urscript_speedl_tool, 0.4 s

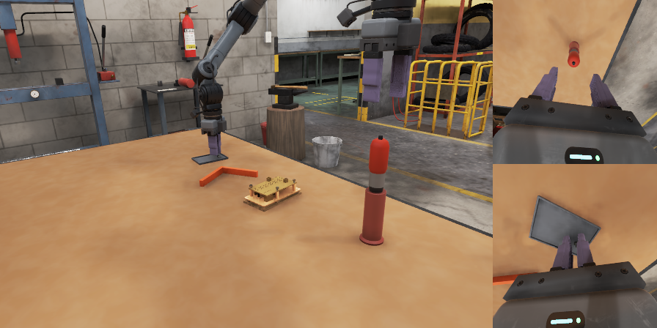R -130 372 1208, 0 100 0, 40 0 92, 14. L 245 97 627, 0 100 0, 85 0 53, 62. Base. Camera 400, -1 33 94, 100 4 0

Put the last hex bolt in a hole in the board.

speedl(in_tool([0.003, 0.000, 0.029, 0.00, 0.00, 0.00]), a=5) # right
rq_move(217) # right
speedl(in_tool([0.000, 0.000, 0.000, 0.00, 0.00, 0.00]), a=5) # left
rq_move(86) # left
set_base([0.000, 0.000, 0.000])
